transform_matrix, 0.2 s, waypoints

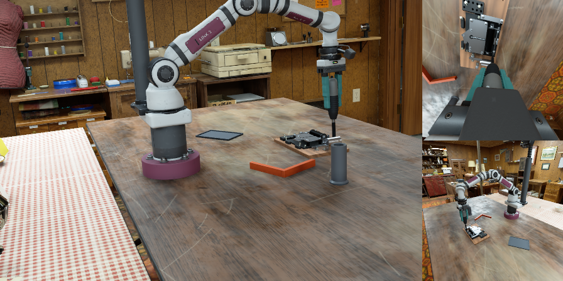R 520 -35 143, 1 -5 -100, 99 11 0, 32. Camera -315 -1402 450, 29 92 -25, 95 -32 -7
matrix: -0.109 0.994 0.007 0.520 0.993 0.109 -0.052 -0.035 -0.053 0.001 -0.999 0.143; gripper: 0.032

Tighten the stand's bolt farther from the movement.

matrix: -0.109 0.994 0.005 0.520 0.993 0.110 -0.053 -0.036 -0.053 -0.001 -0.999 0.140; gripper: 0.000
